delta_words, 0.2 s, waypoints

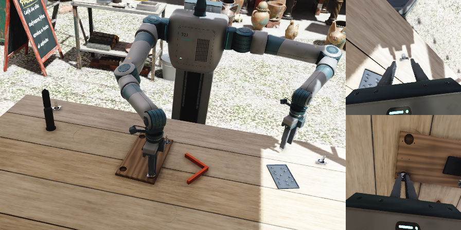R -14 937 1009, 0 100 0, 26 0 97, 13. L 624 938 1253, 0 100 0, 76 0 65, 52. Base. Camera 982, 4 54 84, 100 -8 0

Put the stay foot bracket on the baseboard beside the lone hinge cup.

R left 2 away 1 close 13 L right 4 down 12 tipaway 0 B500500500
